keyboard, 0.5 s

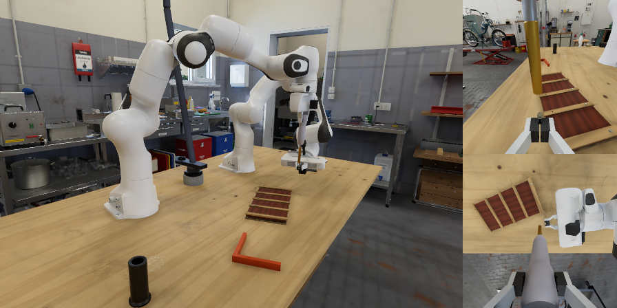R 303 117 1137, 0 100 0, 59 0 81, 34. L 315 337 1165, -44 16 -88, -89 5 45, 2. Camera 464, 1 23 97, 100 -2 0

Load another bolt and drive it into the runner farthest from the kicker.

R> x10 L> a5 f1 s15 j3 x2
